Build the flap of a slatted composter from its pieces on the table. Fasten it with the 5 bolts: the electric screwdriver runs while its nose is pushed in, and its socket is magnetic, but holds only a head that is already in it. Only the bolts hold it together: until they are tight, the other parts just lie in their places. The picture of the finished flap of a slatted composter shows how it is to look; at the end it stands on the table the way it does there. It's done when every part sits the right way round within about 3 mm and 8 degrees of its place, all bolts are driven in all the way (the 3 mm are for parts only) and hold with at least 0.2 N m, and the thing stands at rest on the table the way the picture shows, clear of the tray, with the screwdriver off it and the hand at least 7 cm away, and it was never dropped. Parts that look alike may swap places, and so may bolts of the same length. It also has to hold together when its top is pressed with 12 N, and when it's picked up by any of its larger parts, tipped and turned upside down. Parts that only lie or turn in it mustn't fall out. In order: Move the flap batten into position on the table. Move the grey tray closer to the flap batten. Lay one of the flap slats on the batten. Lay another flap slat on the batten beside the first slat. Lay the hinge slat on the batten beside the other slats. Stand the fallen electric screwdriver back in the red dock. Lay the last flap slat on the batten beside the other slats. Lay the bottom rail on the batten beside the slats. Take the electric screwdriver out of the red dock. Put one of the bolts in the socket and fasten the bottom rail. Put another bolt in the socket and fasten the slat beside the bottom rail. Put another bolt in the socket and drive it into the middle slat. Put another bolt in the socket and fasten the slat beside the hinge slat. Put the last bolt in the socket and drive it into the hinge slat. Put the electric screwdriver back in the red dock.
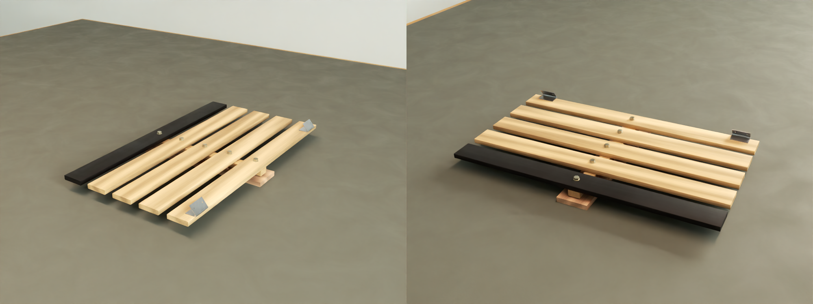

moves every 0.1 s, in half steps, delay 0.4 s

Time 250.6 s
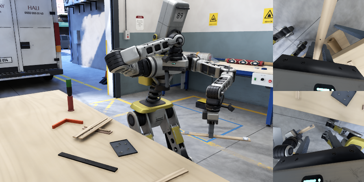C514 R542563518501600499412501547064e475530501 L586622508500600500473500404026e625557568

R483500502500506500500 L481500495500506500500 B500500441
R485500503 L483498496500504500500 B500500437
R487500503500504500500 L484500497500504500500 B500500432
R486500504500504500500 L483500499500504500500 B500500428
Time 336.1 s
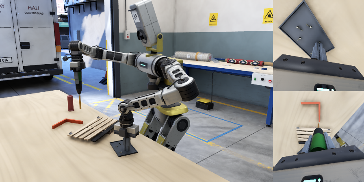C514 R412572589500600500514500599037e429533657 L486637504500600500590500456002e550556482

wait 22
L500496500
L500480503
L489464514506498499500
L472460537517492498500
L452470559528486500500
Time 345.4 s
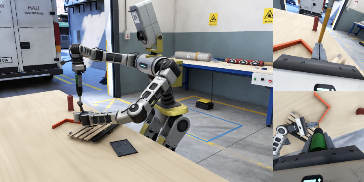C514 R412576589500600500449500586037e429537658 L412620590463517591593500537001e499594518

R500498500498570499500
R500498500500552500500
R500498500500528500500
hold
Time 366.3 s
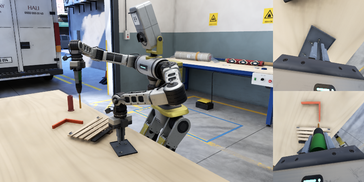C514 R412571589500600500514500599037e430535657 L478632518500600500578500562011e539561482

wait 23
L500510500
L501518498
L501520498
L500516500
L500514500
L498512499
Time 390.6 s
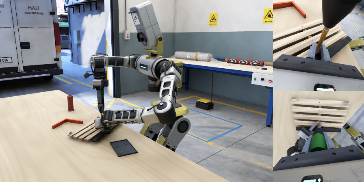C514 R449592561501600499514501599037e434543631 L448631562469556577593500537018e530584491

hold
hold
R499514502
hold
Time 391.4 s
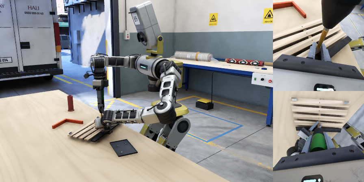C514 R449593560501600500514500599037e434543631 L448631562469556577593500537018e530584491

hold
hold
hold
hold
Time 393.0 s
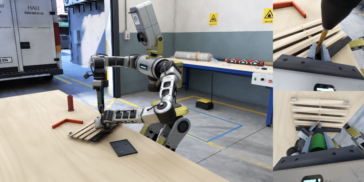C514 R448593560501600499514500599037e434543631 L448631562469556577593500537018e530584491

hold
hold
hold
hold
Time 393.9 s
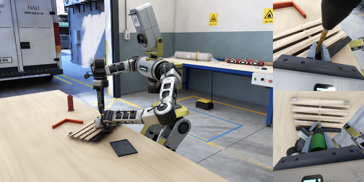C514 R449593560500600499514501599037e435562628 L448631562469556577593500537018e530586491

hold
hold
hold
hold
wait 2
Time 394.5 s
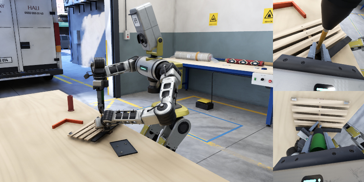C514 R449593560500600499514501599037e436563628 L448631562469556577593500537018e530586491

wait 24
R498502499e497490503
R498490499e493472505
R498476499e493458505
R500464500e495452503 L503506497
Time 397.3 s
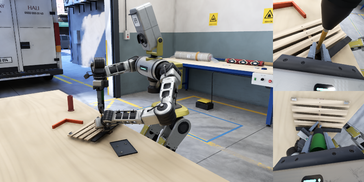C514 R449593560500600499514501599037e436563628 L448631562469556577593500537018e530586491

R500458500e496452502 L507496485
R499468502 L513484472
R499480502e499480502 L518466455498502499500
R499490502 L525458448497508500500
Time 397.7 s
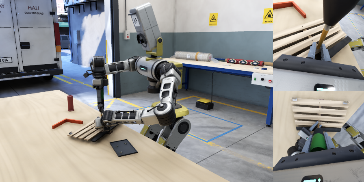C514 R448590560501600500515500599037e435559628 L448631562469556577593500537018e530586491

R488494511e493482515 L527472455493522499500
R472490521e489472530 L530492470487536500500e487492494
R453480536e485452550 L529500480482550500500
R438476548e485450560 L535508479476562498500
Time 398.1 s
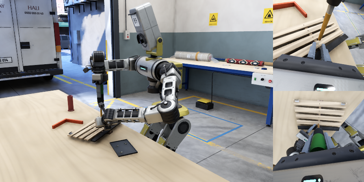C514 R448584561501600500515500599037e435551628 L451626555470557577593500536018e533582488

R429466553e488446565 L536508475473570501500
R426468556 L540514470471576504500
R425468557e494478555 L541516466471580507500
R426468559 L537512463471580510500
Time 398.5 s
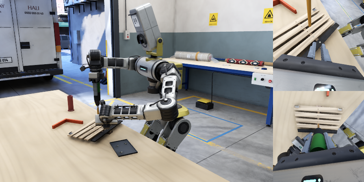C514 R441582566500600500514500599037e433546634 L457624548492565576600503508018e532579487

R429470556 L537512463473580517500
R437474549e501476540 L535510464476580519500
R450482539 L532510464480580522500
R466486529 L528510466484580526500
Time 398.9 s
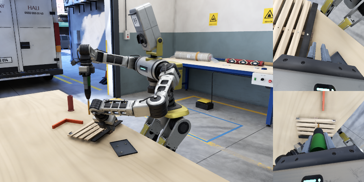C514 R425576578501600500514500599037e430538647 L465626541527579555588503453018e521577489

R483492515 L525510466489580527500
R495494503 L525510466493580528497
L522508466497580529500e545480480
L521508471502578530494
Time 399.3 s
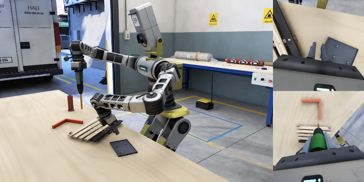C514 R413571588501600500514500599037e430534656 L472628534536591522547502412018e517574490

L519506474504572527500
L519508480507564523500
L515506484508554519500
L513504487506544515500
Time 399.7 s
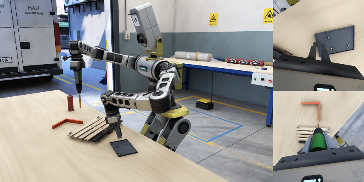C514 R412571589500600500514500599037e430534657 L477630527522598500490502401012e523571487

L509502492504532511500
L507500495502520507503
L504500498502510504500
L500500500500502503495
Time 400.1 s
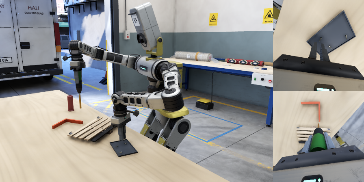C514 R412571589500600500514500599037e430534657 L481632522505600499447501415012e536568483

L500500500500500500500
hold
L500500500500500500504
hold
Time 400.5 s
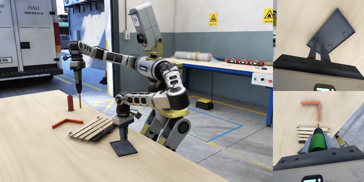C514 R412571589500600500514500599037e430534657 L482632521500600500436500423015e542566482

L500500500
hold
hold
hold
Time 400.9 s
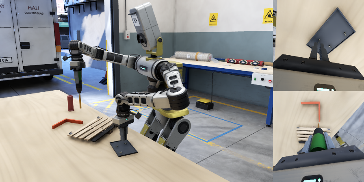C514 R412571589500600500514500599037e430534657 L482632522500600500436500423009e542566482

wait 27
L500508500
L501516498
L501518498
L501516498
L502514501500502500500
L502512501
L500508500
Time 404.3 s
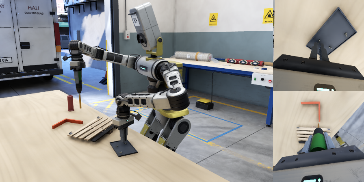C514 R412571589500600500514500599037e430534657 L482634521500600500437500423009e542567483

L500506500
hold
hold
hold
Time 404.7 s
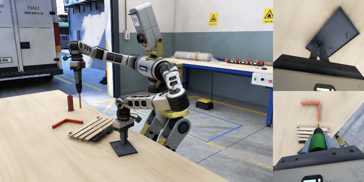C514 R412571589500600500514500599037e430534657 L482637521500600500436500423009e542568483

hold
hold
hold
hold
hold
L500502503500500500491
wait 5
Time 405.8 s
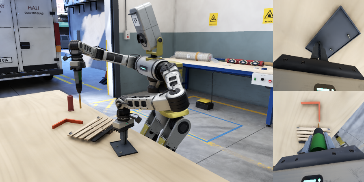C514 R412571589500600500514500599037e430534657 L482637522500600500436500423002e541568483

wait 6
L500500500
L499484502500498500500
L496464502500496497500
L490460510498486493500
L480470518494474488500
L471484526492462481500e417512513
Re502496501 L464492535490452474500
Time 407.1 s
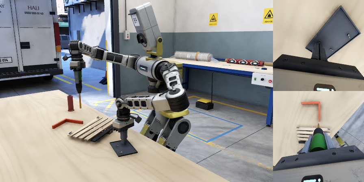C514 R412571589500600500514500599037e430534657 L482636522500600500436500423002e541568483

L459496544490442468500
L454496550492436465500
L451496553495432465500
L450494555499432463500e414502549
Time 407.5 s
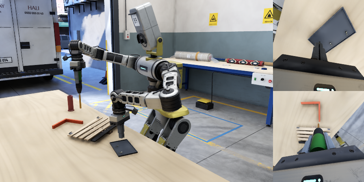C514 R412571589500600500515500599037e430534657 L478630525509600497451502413002e531568484

L448494558503432464500
L445494558508430465500
L444494560514430467500
L442492561518432468500
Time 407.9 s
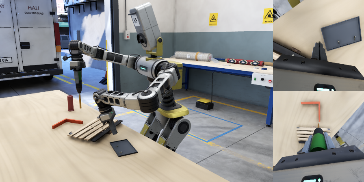C514 R412571589500600500514500599037e430534657 L469629535534594501495503400002e509573493

L437490562523432472500
L434492562526430475500
L431492562528430479500e492526522
L431492562531430481500
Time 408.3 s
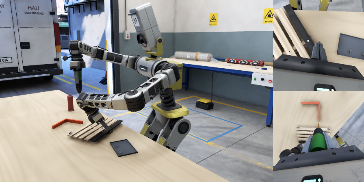C514 R412571589500600500514500599037e430534657 L457627548551581528545503411002e495575504

L428490560534430487500
L426492559536430491500
L426492556537432496500
L429490553536434501500
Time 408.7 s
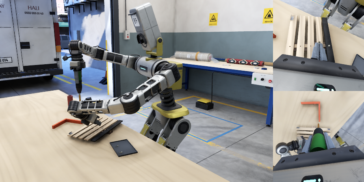C514 R412571589500600500514500599037e430534657 L444625561542563566583503445002e491580512

L436490543532440502500
L445488535527448501500
L453490532520460504500
L462492534515470504500
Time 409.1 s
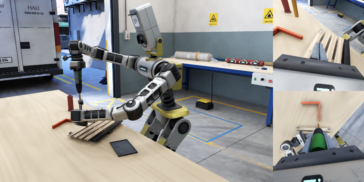C514 R412571589500600500514500599037e430534657 L428623574506539592600503492002e495590514

L472494537509482502500
L482494535
L492496522
L496498507
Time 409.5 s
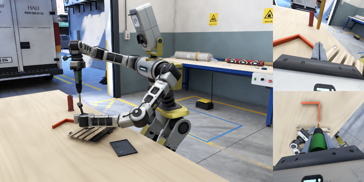C514 R412571589500600500514500599037e430534657 L416621583471520594596500529002e502599516

L500500500
hold
hold
hold
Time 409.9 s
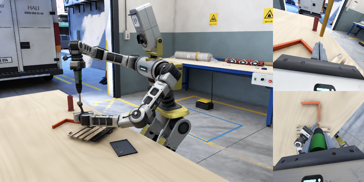C514 R412571589500600500514500599037e430534657 L412620590464517592593500537002e501602520

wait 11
R500500500
R500512500
R499522502
R499518502
R499508502 L500498500
R500502500
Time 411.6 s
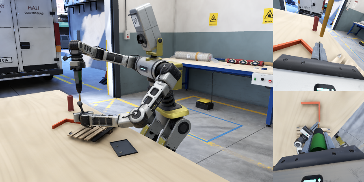C514 R412571589500600500514500599037e430534657 L412620590464517592593500537002e501602520

R500502500500502500500
R502502501500508500500
R502502501500520500500
R499500502500544500500e502492504
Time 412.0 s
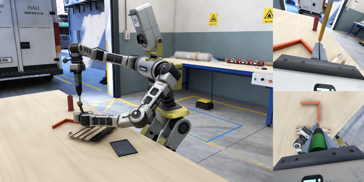C514 R411575589500600500514500599037e430536657 L412620590464517592593500537002e501602520

R499500502500566500500
R500498500500580500500
R501500498502582501500
R501500496502560501500
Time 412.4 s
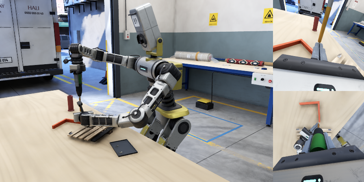C514 R411575589500600500521500598037e430536658 L412620590464517592593500537002e501602520

R503500497499526502500
R503500500497478500500
R503500500498440499500e500500503
R502500501500418500500
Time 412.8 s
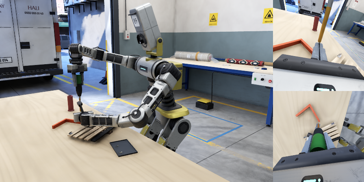C514 R411576589500600500569500573037e430535658 L412620590464517592593500537002e501601520

R502500501500412500500 L500498500502498501500
R500500503500410500500
R499500502503410500500 L500498500
R499500502502410501500e500502497
